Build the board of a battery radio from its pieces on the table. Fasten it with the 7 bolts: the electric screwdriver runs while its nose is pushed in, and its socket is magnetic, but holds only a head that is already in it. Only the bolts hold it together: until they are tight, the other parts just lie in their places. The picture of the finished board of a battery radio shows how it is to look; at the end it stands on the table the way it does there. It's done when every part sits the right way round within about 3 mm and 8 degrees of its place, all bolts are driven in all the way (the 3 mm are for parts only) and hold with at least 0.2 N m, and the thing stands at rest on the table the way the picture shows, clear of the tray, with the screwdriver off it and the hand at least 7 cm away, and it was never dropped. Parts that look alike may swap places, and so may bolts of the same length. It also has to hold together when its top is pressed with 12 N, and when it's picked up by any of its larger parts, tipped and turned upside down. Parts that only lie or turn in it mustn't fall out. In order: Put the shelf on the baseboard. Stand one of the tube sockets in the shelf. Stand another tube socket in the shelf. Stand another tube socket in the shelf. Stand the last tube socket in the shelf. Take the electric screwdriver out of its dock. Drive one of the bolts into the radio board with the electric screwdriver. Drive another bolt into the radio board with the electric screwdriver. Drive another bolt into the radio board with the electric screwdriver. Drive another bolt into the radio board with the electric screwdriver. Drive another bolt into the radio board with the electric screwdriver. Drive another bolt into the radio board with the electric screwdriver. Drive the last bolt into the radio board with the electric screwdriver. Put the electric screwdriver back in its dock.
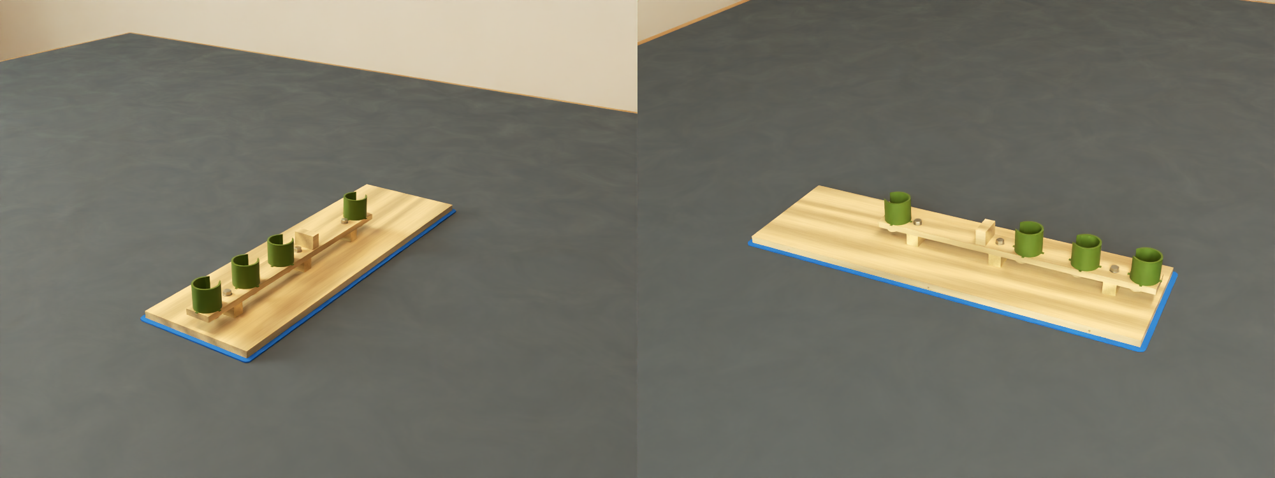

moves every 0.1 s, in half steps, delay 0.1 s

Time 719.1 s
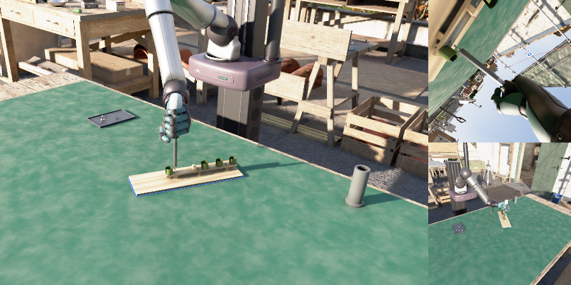C526 R471608478443502418582506443000t535566601i520538568m506537568r491532564l478531561e455529582

hold
Rt498503497m500508489
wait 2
Rl500509488
R499498503m499508489
R499500503500502500500
R501504502
R501506502t499502499
R501506502
R501506502
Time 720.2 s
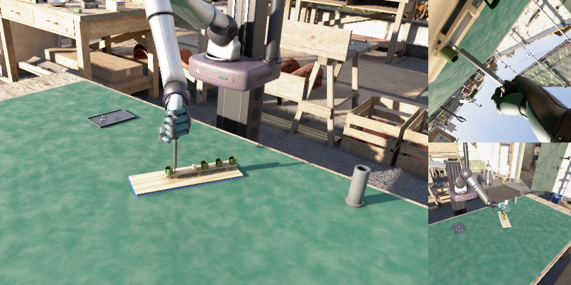C526 R471609478443502418582506443000t535566601i520538568m505537568r491532564l478531561e455530581

hold
R501504502
R499502503
R499502503
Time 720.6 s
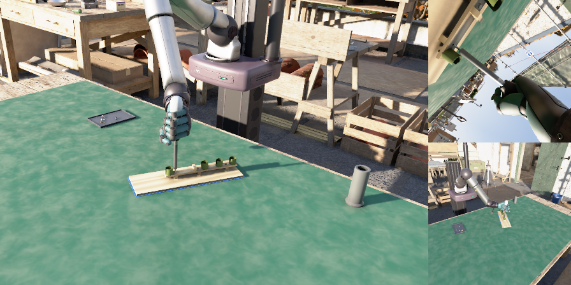C526 R471610478443501418582506443000t535565601i520538568m505537568r491532564l478531561e455531580

hold
hold
Rt499502499i501508488m500508489
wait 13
Rm501508489
hold
Rr498510492
hold
Rm500508489
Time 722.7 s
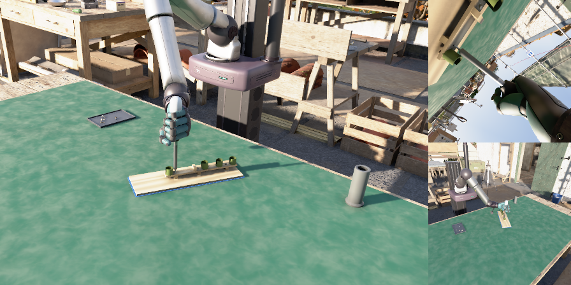C526 R471611478442502418582506443000t535565602i520538568m506537568r490532564l478531561e455531580

R500496504
R500494504
R500492504t499503499
hold
R501494502r499510491
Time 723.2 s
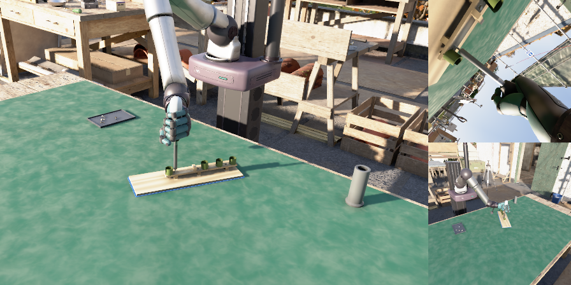C526 R471611479443502418582506443000t535565602i520538568m506537568r490532564l478531561e455531581

R501498502
R499500503m499508489
R499502503e493508504
R499502503
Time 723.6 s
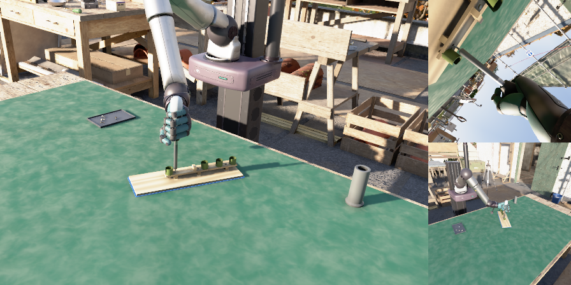C526 R471610478443502418582506443000t535565602i520538568m506537568r491532564l478531561e455531580

hold
Rl501509488
hold
Rr499510492
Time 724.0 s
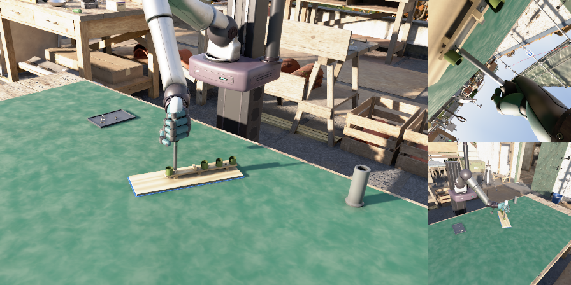C526 R471611479442502418582506443000t535565602i520538568m505537568r491532564l478531561e454532581

Rm500508489
hold
Rt499503497
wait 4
Rl500509488
Rt499503499r500510491
hold
hold
Ri501508489
Rt499503498
Rr499510492
hold
hold
hold
R500500504r498510491
hold
R499502503
Rm501508489
R499502503
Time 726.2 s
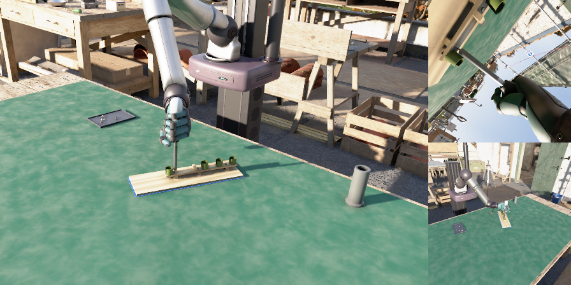C526 R471611479442502418582506443000t535565602i520538568m505537568r491532564l478531561e454532581

R501504502
R501506502i501508488
R501508502t499502498
R499508503m500508489
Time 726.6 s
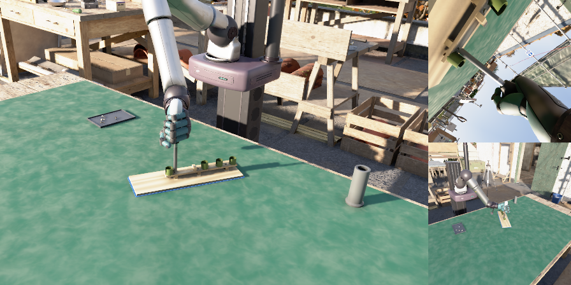C526 R471612478442501418582506443000t535565602i520538568m506537568r491532564l478531561e454533580

R499510503
R500510504
Rr499510492
R502508504m499508489
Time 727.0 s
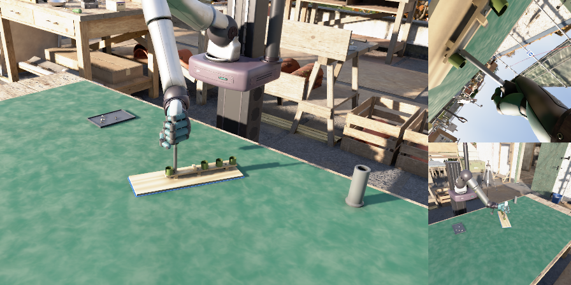C526 R471613478443502418582506443000t535565601i520538568m506537568r491532564l478531561e454533580

R502508504t499502499
hold
hold
R500508504
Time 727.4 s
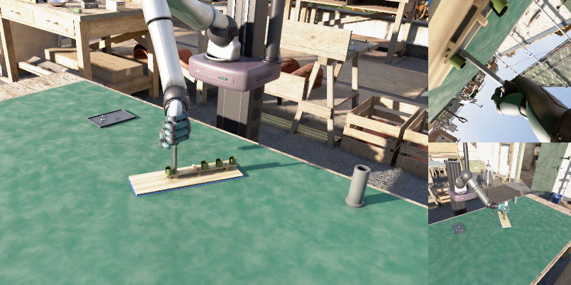C526 R471613478443503418582506443000t535565601i520538568m505537568r491532564l478531561e454534580

hold
Rr500510491
hold
Rm500508489
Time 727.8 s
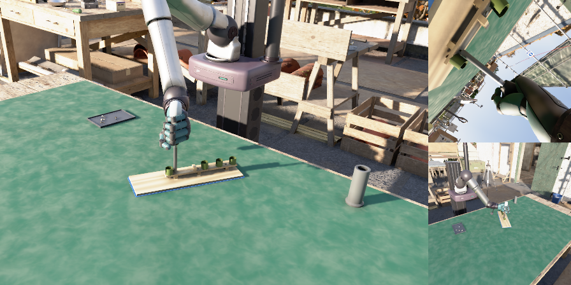C526 R471613478443503418582506443000t535565601i520538568m505537568r491532564l478531561e454534580

R502508504t499502500
hold
R502508504
Rm501508489
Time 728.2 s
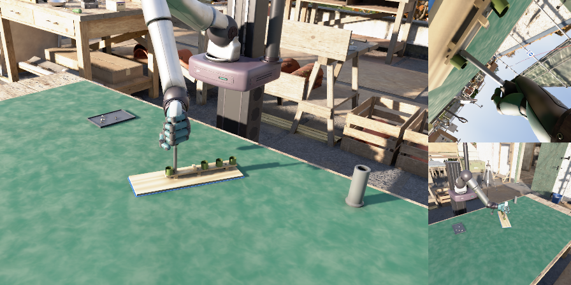C526 R471614478443503418582506443000t535565603i520538568m505537568r491532564l478531561e454534580

R500508504t499503498
Rr499510492
R502510504
hold
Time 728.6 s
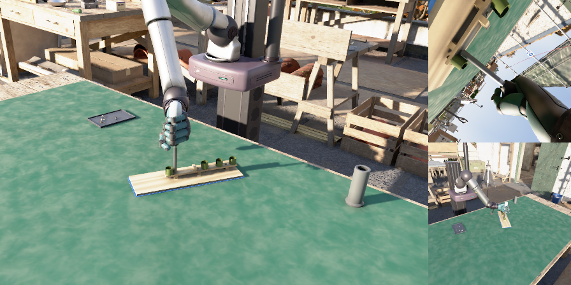C526 R471614478443503418582506443000t535565603i520538568m506537568r491532564l478531561e454534580

Rt499503498
R503508505
Rm500508488
R501508506t499503497
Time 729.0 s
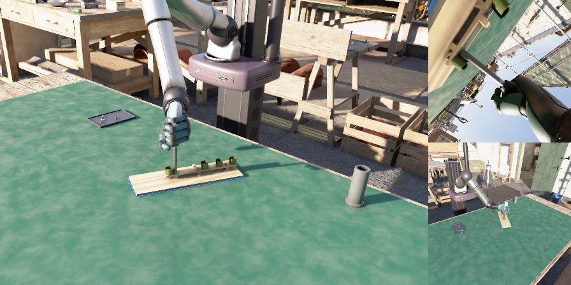C526 R471614478443503418582506443000t535565602i520538568m506537568r491532564l478531561e454534580

Rr498510491
R501510506
hold
hold
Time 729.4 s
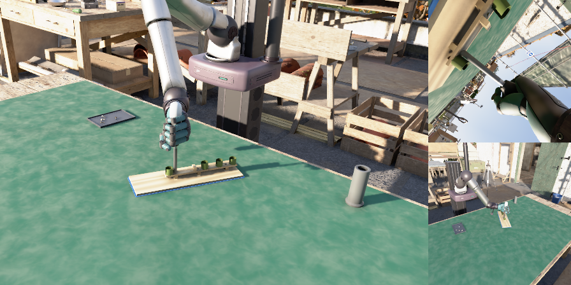C526 R471614478443503418582506443000t535566601i520538568m506537568r490532564l478531561e454534580

Rt499503499
Rm499508489
hold
Ri502507488r499510491
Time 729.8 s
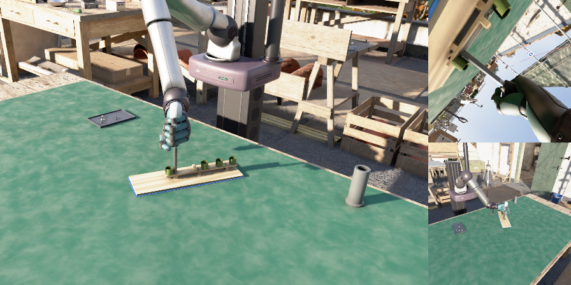C526 R471614478443503418582506443000t535565602i520538568m505537568r490532564l478531561e454535579

hold
hold
Rm500508489l501509488
Rr500510492
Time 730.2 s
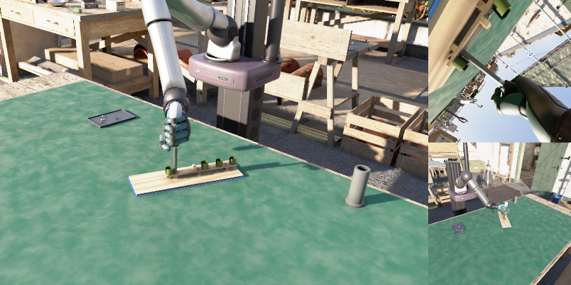C526 R471615478443503418582506443000t535565602i520538568m505537568r491532564l478531561e454535579

hold
hold
hold
hold
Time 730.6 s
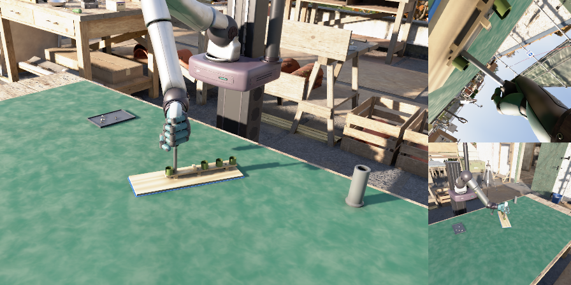C526 R471615478443502418582506443000t535565602i520538568m505537568r491532564l478531561e454535579

Rt498503498m501508488
Rr499510491
Ri501508488
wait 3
R502502504
R502496504m500508489
R506496495509500504500
R511502483521500510500l500508487
R517510468532500515500
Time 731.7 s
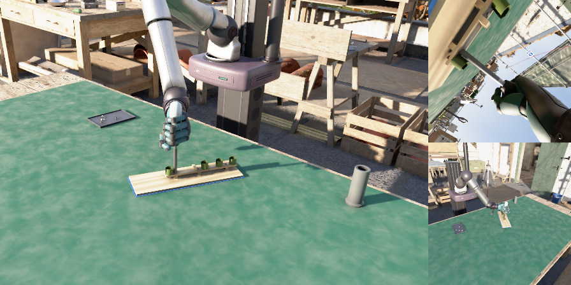C526 R471614478443503418582507443000t535565602i520538568m506537568r491532564l478531561e454534580

R521516462541500519500
R521520458546500519500m499508489
R521522458547500521500r498510491
R518518466538500517500t499503498
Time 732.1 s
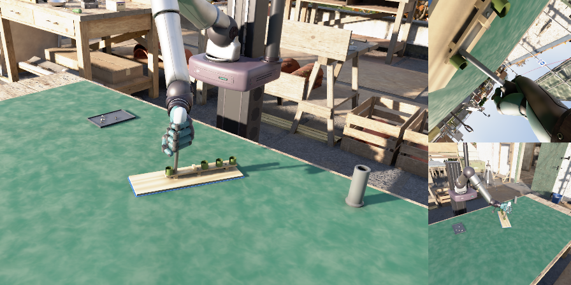C526 R474616473442514420581524446000t535565602i520538568m506537568r491532564l478530561e463527576

R511512478526500511500
R506504490e523494488
R503496496l501509488
R504488498
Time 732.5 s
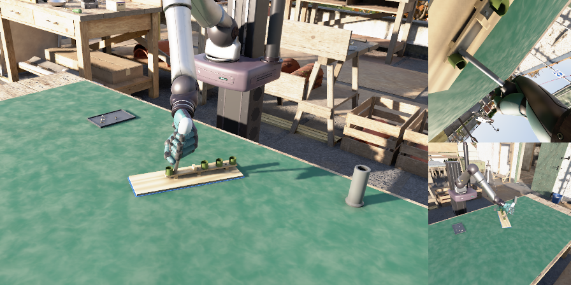C526 R476619468441523423578539452000t535565602i520538568m505537568r490532564l478530561e472523572

R503482496500500500500
R505474493
R504470491m500508489r499511492
R504470491i501508488
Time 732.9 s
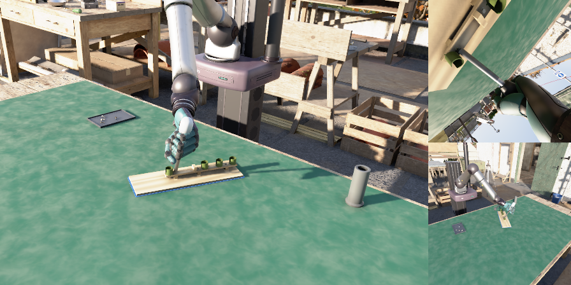C526 R476618467441523423578540452000t535565602i520538568m505537568r490532564l478531561e473522573

R503474494
R507478501
R514484511
R524488519m501508488r499510491
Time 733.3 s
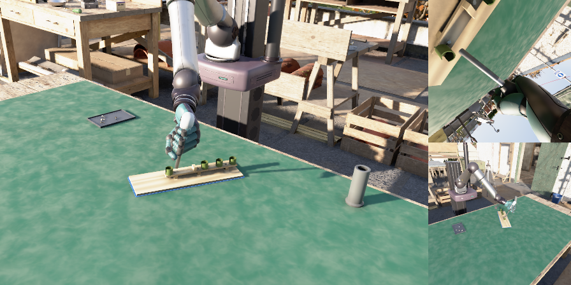C526 R477614465441523423578540452000t535565602i520538568m505537568r491532564l478531561e475520573

R530492523
R525492518
hold
hold
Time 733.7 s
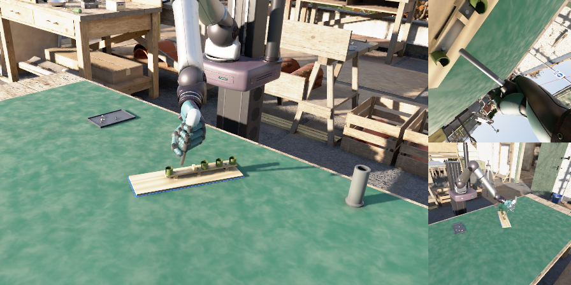C526 R481613468441523423578540452000t535565602i520538568m506537568r491532564l478531561e478518574

Rm500508489
Rt499502499
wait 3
Rm499508489
Rl500509489
hold
Rt499503498
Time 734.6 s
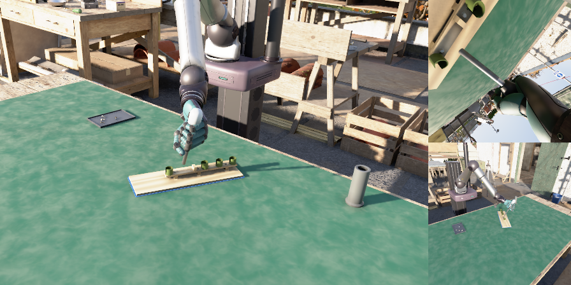C526 R481613468441523423578540452000t535565602i520538568m505537568r491532564l478531561e478517574

R500498504
hold
hold
Rm500508489r500511492l501509488
hold
hold
hold
Rr499510491
hold
hold
hold
hold
Rr498510491
Rl500509488
hold
hold
hold
hold
hold
Rr499510491
hold
Rm501508489
hold
hold
hold
Rm500508489l500508488
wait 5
Rm499508489
hold
hold
Rl501509487
hold
hold
hold
Rm500508489
hold
Rr500510491
hold
Ri501507487
Rl500509488
hold
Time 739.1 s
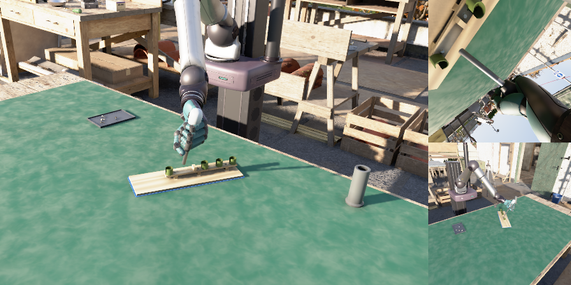C526 R481613469441523423578540452000t535565602i520538568m505537568r491532564l478531561e478517574

hold
Rr499510492
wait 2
Ri501508488
hold
Rr498510492
hold
R502490504
R505472506499500498500l501509488e496490513
R515456515494496497500m501508489
R528440528485490492500
R543440543476484488500
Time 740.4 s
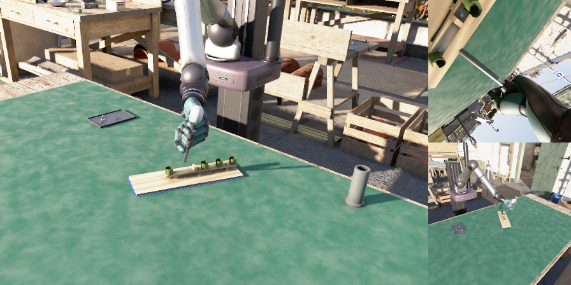C526 R482610469441523423578539452000t535565602i520538568m506537568r491532564l478531561e478516575

R556444557468478483500r499510491
R563456566465474480500m500508489
R566468572463472476500t499504497
R564482571463474476500
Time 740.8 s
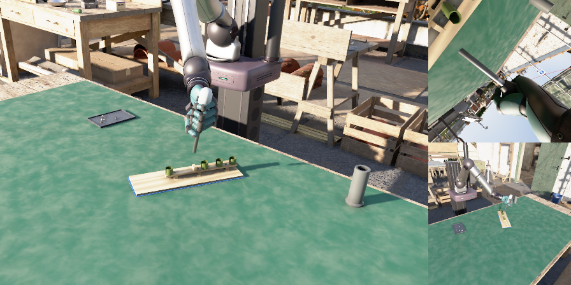C526 R490602476450515415585527455000t535565602i520538568m506537568r491532564l478531561e470514582

R554500565468476478500
R541514553475482482500
R527524535484488486500m499508489
R515524521t499503498l500509488
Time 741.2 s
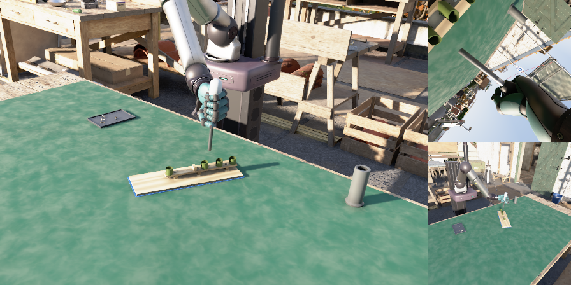C526 R499600485463504407592510463000t535566601i520538568m506537568r491532564l478531561e461520584

R507516510496496497500
hold
hold
hold
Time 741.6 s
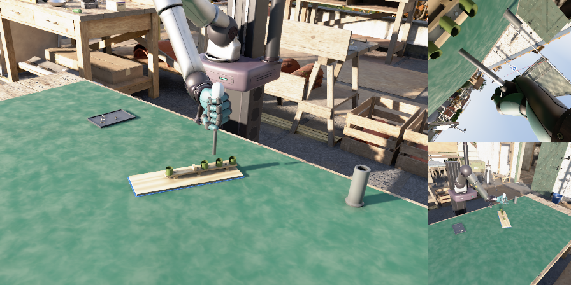C526 R501603487466502406594505466000t535566601i520538568m505537568r491532564l478531561e458525582

hold
Rt499503499r500511492
hold
Rm500508489
hold
Ri501508489
Rr499510491
hold
hold
hold
hold
Rr498510492
hold
hold
hold
Rt499503497
hold
Rl501509489
Rr499510491
hold
hold
Rt499502499
Rl500509488
hold
Ri501508488
hold
Rr500510491
Rt499502499
hold
hold
hold
Rt499502500
hold
Rr499510492
hold
Rt499503498
hold
hold
Rt499504497
Rm501508489r498510491
hold
hold
Rm500508489
hold
hold
Rr499510491
hold
hold
hold
Rm499508489
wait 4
Ri502507488
Rr500510491
hold
Rt498503498m500508489
hold
hold
hold
R494498501i501508488l500508488
R487502497r499510492e488510504
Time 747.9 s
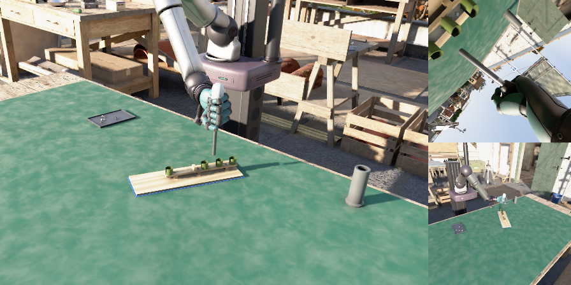C526 R501604487466501406594505466000t535565602i520538568m505537568r491532564l478531561e458525582

R478504493
R474506493
R474506493
R474508493
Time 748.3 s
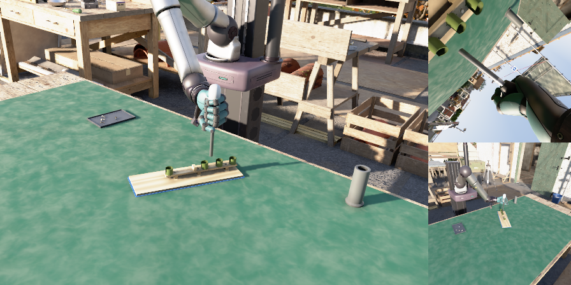C526 R499604486466501406594505466000t535565602i520538568m505537568r491532564l478531561e457526583

R479508495t499503498
R486510498r498510491
R494512501i501508488
R496514502
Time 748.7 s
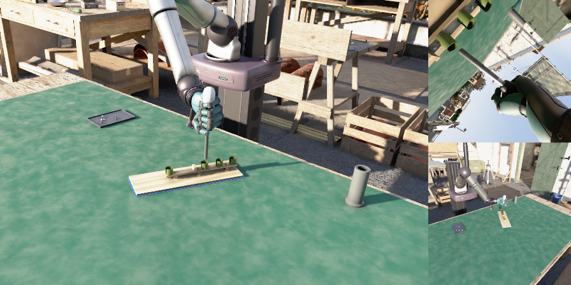C526 R495606485466501406594505466000t535565602i520538568m505537568r491532564l478531561e455528583

R499514503
R501514502l501509488
R502514504
R502514504
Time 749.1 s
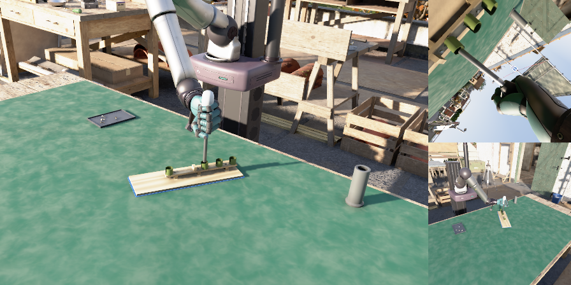C526 R495609485466501406594505466000t535565602i520538568m505537568r490532564l478531561e454530582

R502514504
R502514504r499510492
R502512504
hold
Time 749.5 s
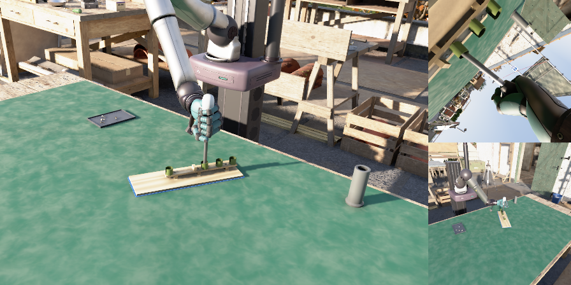C526 R495611485466501406594505466000t535565602i520538568m505537568r490532564l478531561e454532580

R500502504
R503498505
Rr500510491
R503498505
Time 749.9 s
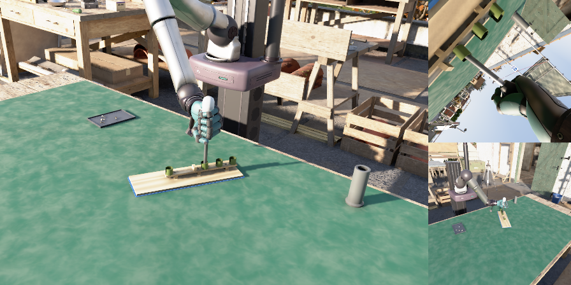C526 R495612485466501406594505466000t535565602i520538568m505537568r491532564l478531561e454533580

hold
R503498505
hold
R503498505
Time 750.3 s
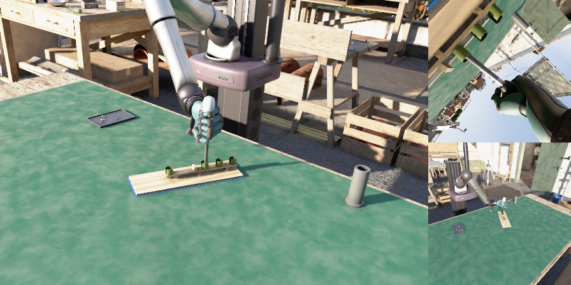C526 R496612486466501406594505466000t535565602i520538568m505537568r491532564l478531561e454533580

R501498506
R501498506r499510491
R501498506
R503496505
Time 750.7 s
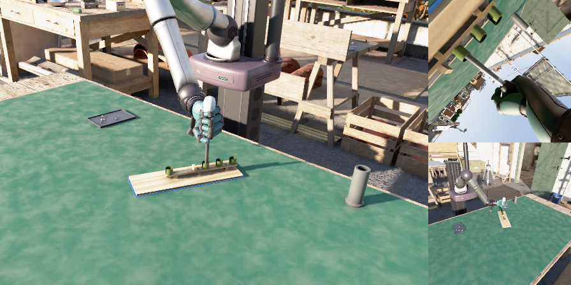C526 R496612486466501406594505466000t535565602i520538568m505537568r491532564l478531561e454533580

Rt499502499m501508489
R502496504
R499496503r498510492
R496496500m500508489
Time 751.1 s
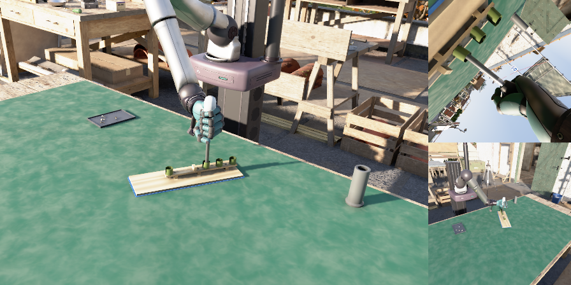C526 R497612486466501406594505466000t535565602i520538568m506537568r491532564l478531561e454533580

R495496498
R494496497
R495492498
R498486501
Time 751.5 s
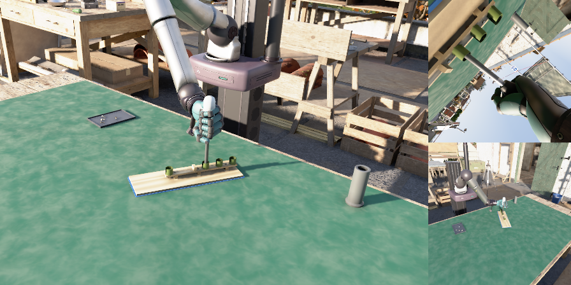C526 R496612486466501406594505466000t535565602i520538568m506537568r490532564l478531561e454533580

R499478503t499503498
R500474504m499508489r499510491
R499472503
R499472503i500508488
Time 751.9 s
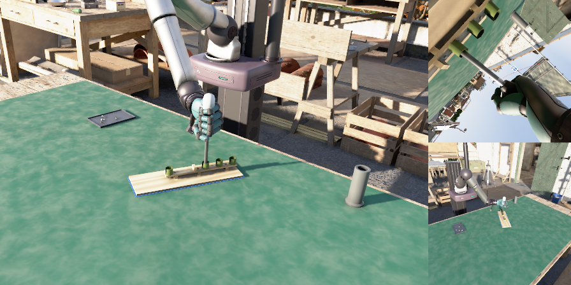C526 R496610486466501406594505466000t535565602i520538568m506537568r491532564l478531561e455531581

R504474503e502486512
R510478506l500508488
R516482510
R522484511
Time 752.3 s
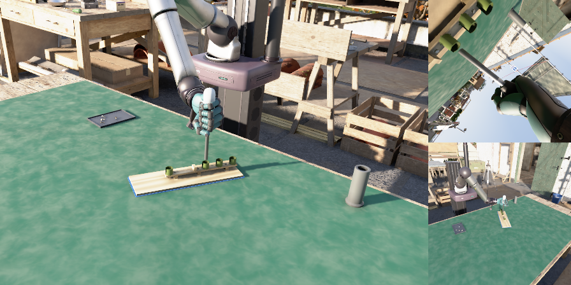C526 R496606486466501406594505466000t535565602i520538568m505537568r491532564l478531561e455528583

R523486513i501508488
R524486512m500508489
R519488510r500510491
hold
